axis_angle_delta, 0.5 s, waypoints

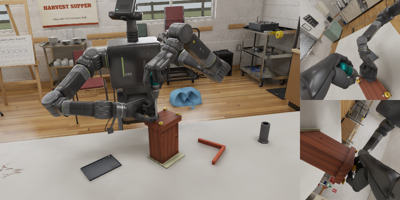R 496 51 205, 56 80 -20, -82 57 0, 0, tips 17 41 106, 19 53 108, 7 45 62, -10 43 56, -22 42 51. L 488 46 340, 2 -4 -100, -44 90 -5, 28, tips 16 -27 124, 24 -69 125, 7 -70 125, -11 -42 56, -22 -42 51. Base. Camera 1331 -71 654, -91 10 -40, 13 99 -5

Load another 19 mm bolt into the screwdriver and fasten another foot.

right position: 0.0 0.0 0.0; thumb: 0.0 0.6 -0.3; index: 0.1 -0.4 -0.2; middle: 0.0 0.0 0.0; ring: 0.0 0.0 0.0; little: 0.0 0.0 0.0
left position: -0.1 -0.3 0.0; rotation: 0.00 -0.01 1.00 15.9; gripper: 1.2; thumb: 0.2 -1.5 -0.4; index: -0.1 0.7 -0.1; middle: 0.0 0.8 -0.3; ring: 0.0 0.0 0.0; little: 0.1 0.0 0.1
base: 0.0 0.0 0.0
